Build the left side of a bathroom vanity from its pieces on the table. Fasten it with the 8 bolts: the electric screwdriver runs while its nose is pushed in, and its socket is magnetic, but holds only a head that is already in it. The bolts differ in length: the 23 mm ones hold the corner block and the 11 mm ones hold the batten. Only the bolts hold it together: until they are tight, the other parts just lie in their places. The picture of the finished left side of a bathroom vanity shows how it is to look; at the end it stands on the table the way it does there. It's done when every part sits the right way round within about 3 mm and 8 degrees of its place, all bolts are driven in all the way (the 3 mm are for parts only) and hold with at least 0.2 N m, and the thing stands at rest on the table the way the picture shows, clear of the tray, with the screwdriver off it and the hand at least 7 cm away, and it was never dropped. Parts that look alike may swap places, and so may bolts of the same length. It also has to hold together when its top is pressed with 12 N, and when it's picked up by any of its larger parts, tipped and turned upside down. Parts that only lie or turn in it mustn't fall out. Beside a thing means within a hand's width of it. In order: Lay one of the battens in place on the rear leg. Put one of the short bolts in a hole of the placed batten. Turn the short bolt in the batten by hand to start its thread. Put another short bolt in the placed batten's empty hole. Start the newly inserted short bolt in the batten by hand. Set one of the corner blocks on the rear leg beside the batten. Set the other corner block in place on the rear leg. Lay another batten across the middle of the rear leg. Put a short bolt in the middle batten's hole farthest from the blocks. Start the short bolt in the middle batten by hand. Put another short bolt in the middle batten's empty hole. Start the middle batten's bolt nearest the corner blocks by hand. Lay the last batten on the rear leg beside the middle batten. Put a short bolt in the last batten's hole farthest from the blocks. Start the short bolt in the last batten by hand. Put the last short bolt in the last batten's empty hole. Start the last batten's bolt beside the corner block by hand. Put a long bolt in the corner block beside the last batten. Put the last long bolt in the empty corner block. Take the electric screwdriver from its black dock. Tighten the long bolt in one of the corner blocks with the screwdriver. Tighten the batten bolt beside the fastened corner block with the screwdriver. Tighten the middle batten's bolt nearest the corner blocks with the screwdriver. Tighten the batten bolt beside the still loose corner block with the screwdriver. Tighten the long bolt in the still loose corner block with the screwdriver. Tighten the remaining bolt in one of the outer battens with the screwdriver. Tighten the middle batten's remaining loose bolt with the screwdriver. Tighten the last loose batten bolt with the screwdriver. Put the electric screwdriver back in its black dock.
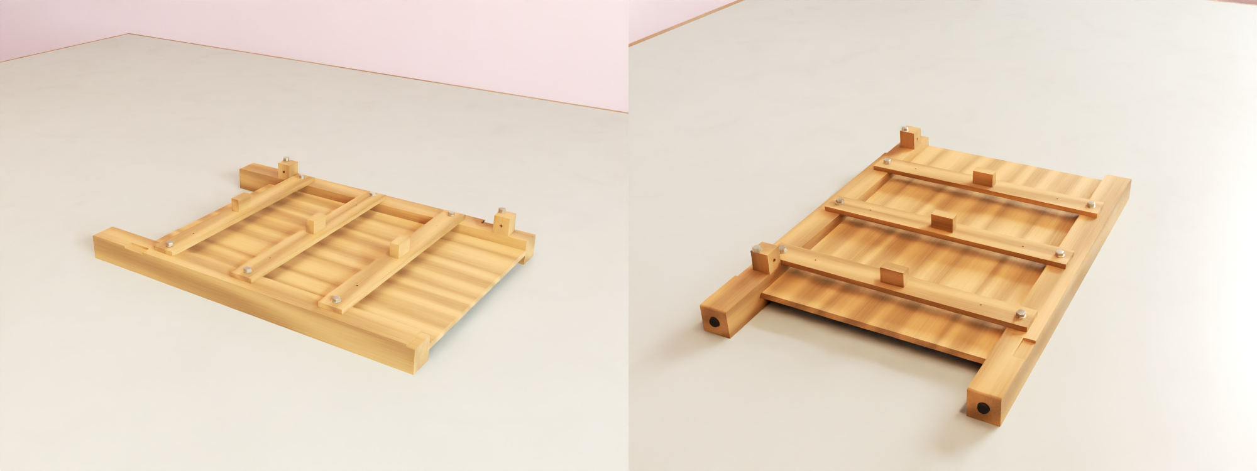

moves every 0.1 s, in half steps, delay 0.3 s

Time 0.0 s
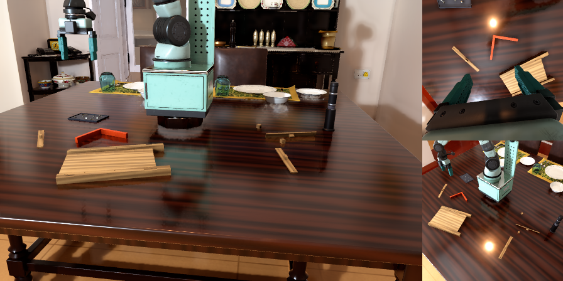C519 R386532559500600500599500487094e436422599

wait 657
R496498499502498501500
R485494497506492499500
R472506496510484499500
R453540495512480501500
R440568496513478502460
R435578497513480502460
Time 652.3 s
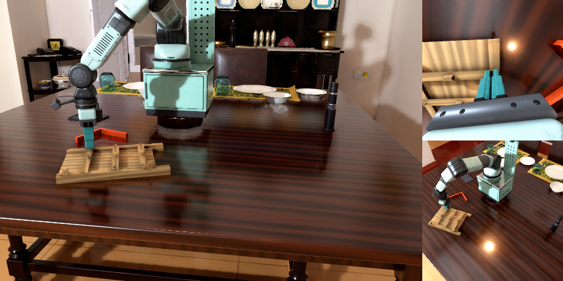C519 R401597518499600500463500593006e454477531

R500500500500500500514
hold
hold
hold
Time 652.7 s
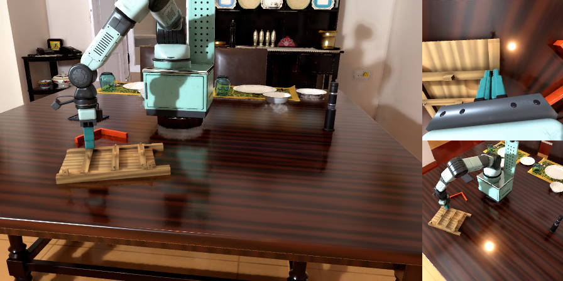C519 R401597518499600500463500593006e454477531

hold
hold
hold
hold
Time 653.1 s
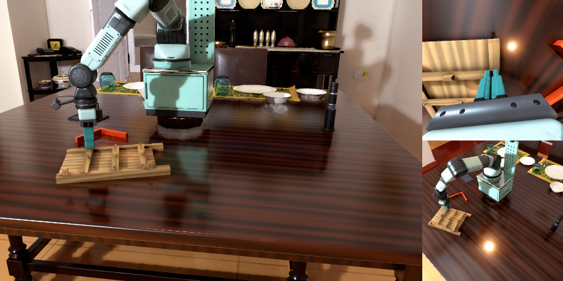C519 R401597518499600500463500593006e454477531

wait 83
R500496500
R500484500501500498500
R500480500501482498500
R499488497501446498500
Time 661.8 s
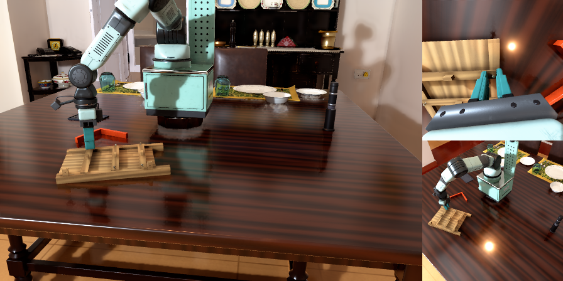C519 R401597518499600500463500593020e454477531

R500496500500416500500
R500500500500406500500
R500500500500406500500
R498500499500406500500
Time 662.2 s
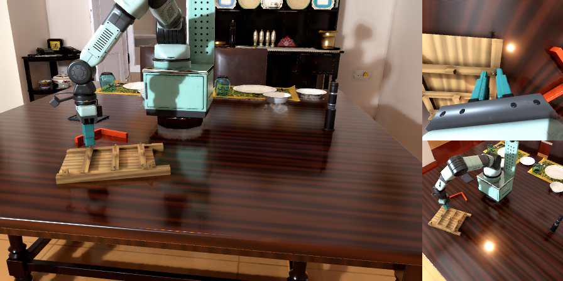C519 R401594518500600500440499580020e452473533

R500500500500406500500
R500500500500404500500
R500498500500406500500
R500500500500404500500
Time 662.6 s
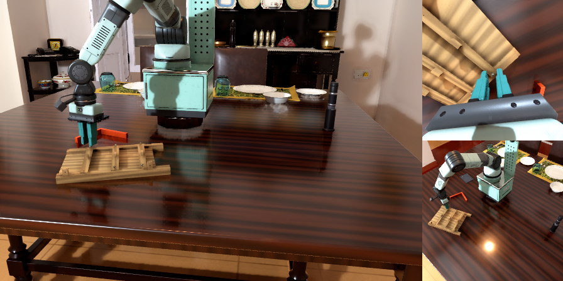C519 R401594518499600500401499513020e446469536

R500500500501404498500
R500500500501406498500
R500500500500408500500
R500500500500408500500
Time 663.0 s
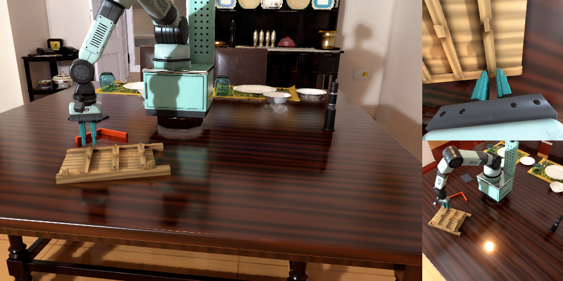C519 R401594518499600500417500444020e439466539

R500500500500404500500
R500500500500406500500
R500500500500406500500
R500500500500406500500
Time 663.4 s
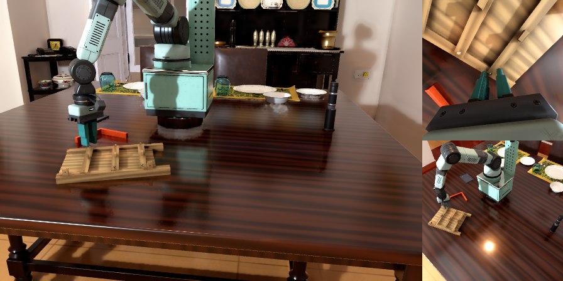C519 R401594518499600500464500407020e432464542

R500500500501408498500
R500500500501406498500
R500498500500406500500
R500500500500404500500
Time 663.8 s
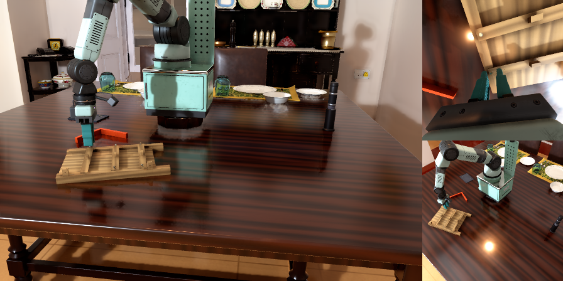C519 R401594518500600500542500409020e426462545

R500500500500406500500
R502500501500406500500
R502500501500406500500
R500500500500404500500
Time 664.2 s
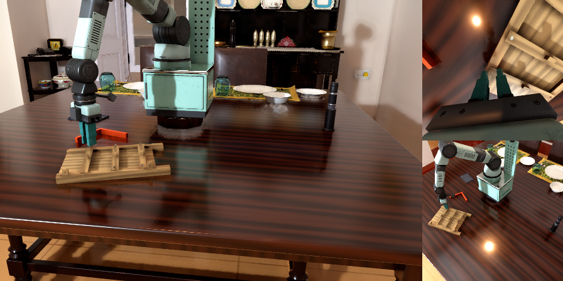C519 R401594518500600500587500451020e420462549

R500500500500406500500
R500500500500406500500
R500500500501408498500
R500500500500406500500
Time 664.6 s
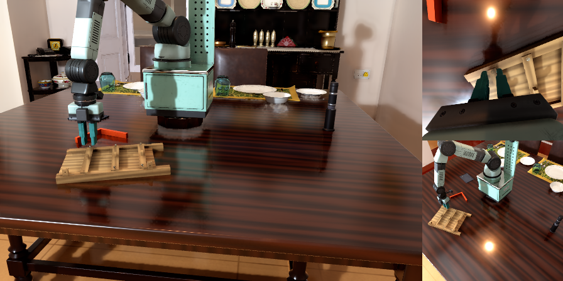C519 R401594518500600500598501520020e414462552

R500500500500406500500
R500500500500406500500
R498500499500406500500
R500502500500408500500
